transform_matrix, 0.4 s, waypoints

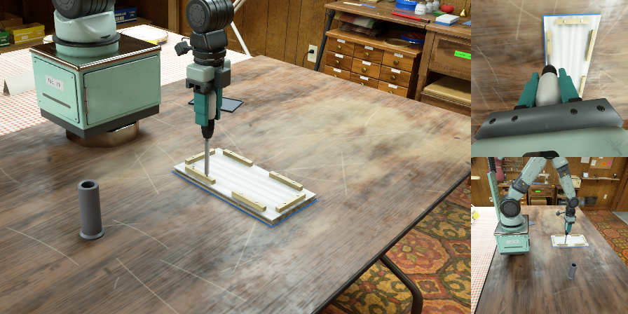R 393 -7 175, 1 0 -100, -12 99 0, 35. Camera 1155 -823 655, -57 68 -46, 75 66 5
matrix: -0.993 -0.120 0.005 0.393 -0.120 0.993 0.002 -0.007 -0.006 0.001 -1.000 0.175; gripper: 0.035

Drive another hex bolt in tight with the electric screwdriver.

matrix: -0.993 -0.119 -0.005 0.393 -0.119 0.993 0.000 -0.007 0.005 0.001 -1.000 0.171; gripper: 0.025
